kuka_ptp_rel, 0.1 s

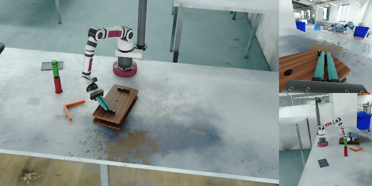R joints 29 63 100 79 90 -9, 517 -29 95, 73 66 -18, 67 -74 -1, 6. Camera 1758 244 1191, -79 -6 -62, -11 99 4

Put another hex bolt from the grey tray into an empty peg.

GRIP(0.1)
